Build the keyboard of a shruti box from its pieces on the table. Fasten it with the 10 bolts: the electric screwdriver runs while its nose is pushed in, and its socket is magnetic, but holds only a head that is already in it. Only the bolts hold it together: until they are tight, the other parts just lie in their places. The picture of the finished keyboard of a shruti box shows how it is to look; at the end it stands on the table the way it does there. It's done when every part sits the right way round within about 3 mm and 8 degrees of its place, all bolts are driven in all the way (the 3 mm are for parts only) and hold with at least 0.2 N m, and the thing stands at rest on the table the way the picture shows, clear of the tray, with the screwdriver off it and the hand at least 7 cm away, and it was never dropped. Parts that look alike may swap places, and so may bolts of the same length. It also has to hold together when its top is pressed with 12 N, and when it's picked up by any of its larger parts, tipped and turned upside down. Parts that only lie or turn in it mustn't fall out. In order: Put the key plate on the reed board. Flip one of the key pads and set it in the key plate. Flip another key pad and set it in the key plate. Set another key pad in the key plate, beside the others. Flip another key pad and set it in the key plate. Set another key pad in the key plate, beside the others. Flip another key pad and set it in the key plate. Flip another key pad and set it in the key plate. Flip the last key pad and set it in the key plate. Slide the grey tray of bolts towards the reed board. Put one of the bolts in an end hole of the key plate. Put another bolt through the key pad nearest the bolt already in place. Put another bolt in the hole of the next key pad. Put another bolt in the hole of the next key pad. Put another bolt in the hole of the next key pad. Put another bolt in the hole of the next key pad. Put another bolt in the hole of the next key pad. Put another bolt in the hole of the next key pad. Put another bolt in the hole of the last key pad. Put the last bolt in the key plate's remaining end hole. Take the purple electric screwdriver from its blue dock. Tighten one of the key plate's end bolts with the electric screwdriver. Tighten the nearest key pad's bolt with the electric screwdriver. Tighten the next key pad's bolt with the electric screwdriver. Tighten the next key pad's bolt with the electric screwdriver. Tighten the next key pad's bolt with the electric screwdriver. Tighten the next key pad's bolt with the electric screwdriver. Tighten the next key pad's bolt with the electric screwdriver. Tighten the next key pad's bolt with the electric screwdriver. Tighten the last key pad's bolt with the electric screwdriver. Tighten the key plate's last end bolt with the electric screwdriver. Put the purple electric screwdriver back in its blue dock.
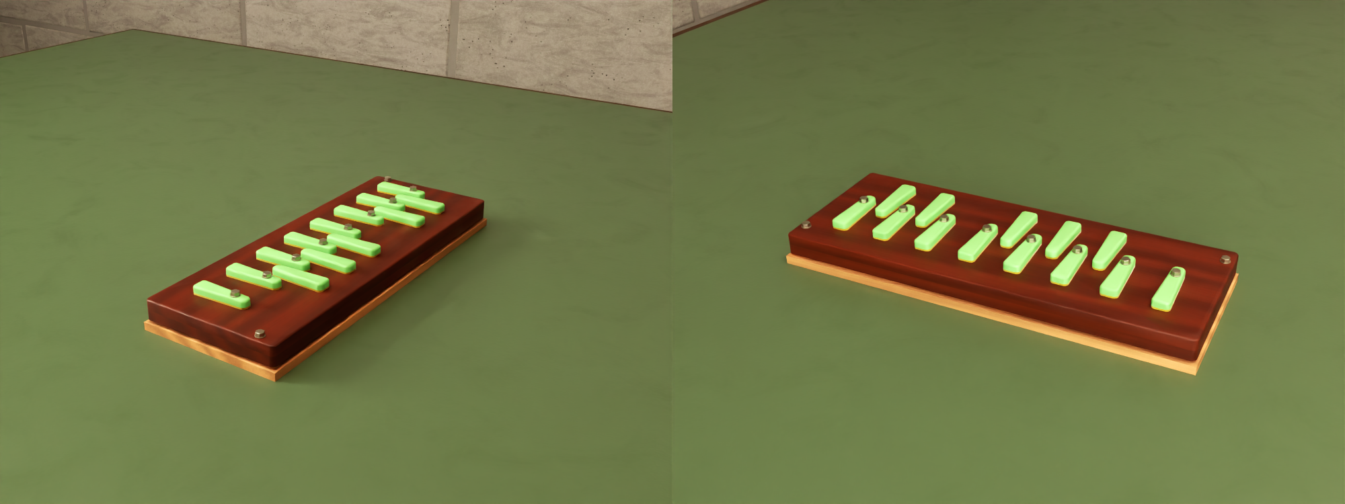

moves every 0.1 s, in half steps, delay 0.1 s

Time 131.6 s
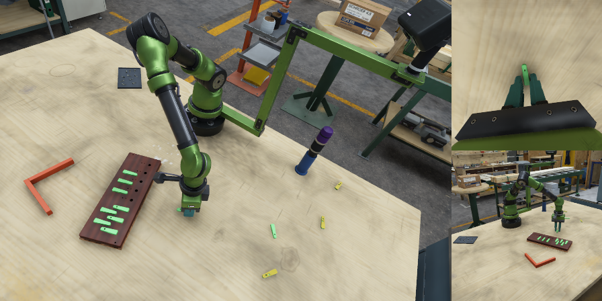C548 R504674341500600500496500600018e470571394

hold
R500502500500500500496
hold
R500502500500500500497
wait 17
R498492500
R494480500500502500500
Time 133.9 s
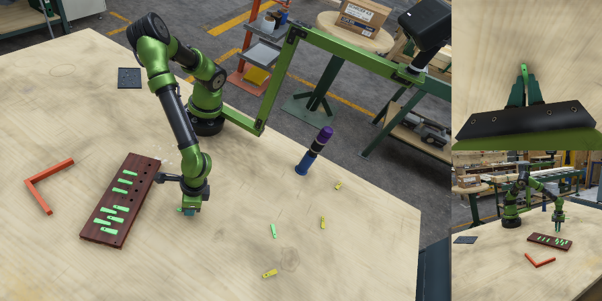C548 R504674341500600500496500600011e470571394

R480462501500504500500
R464448502500506500500
R446448504500508500500
R430456505500510500500
R418470506500514500500
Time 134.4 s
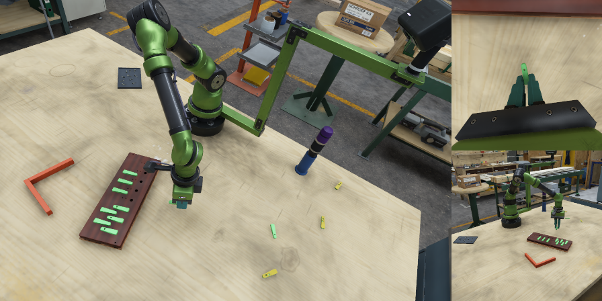C548 R496664341500600500501500600011e469566402

R410486504500516500500e472502533
R406500504502516500500
R410508504502514500500
R420514504500512500500
R434518503500510500500
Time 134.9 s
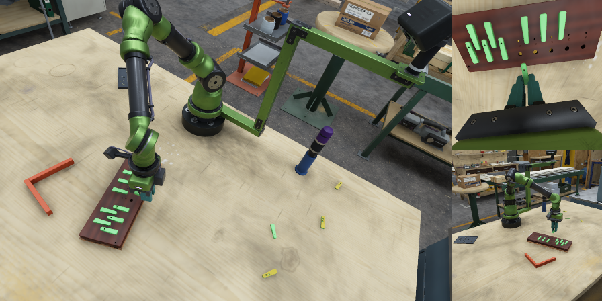C548 R472661343501600500515500599011e462566410

R458520502500508500500
R480520501
R492514500
hold
R502502500
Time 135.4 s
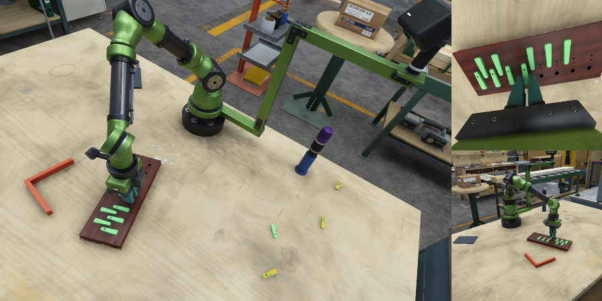C548 R462666343501600500520500598011e458570411

hold
hold
R500500500
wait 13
R500502500
R500504500
R502508498
